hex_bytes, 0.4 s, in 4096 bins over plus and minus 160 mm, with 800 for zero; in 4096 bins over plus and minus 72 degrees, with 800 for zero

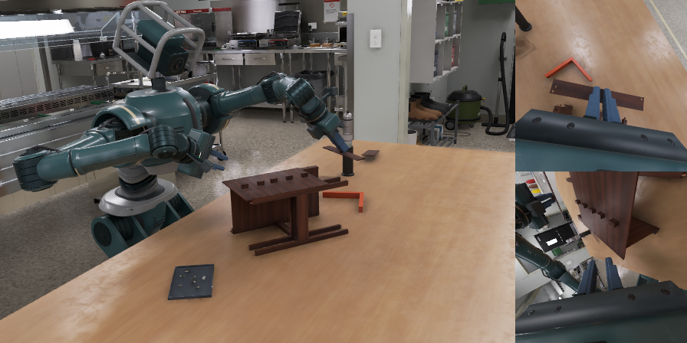R -115 369 1301, 55 46 70, -38 88 -28, 17. L 216 372 1406, 56 79 25, 42 -1 -91, 7. Base. Camera 595, -2 29 96, 100 5 0

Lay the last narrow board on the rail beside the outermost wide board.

800800800800800800D824CF7DB6657F17FA81DFFF800800800
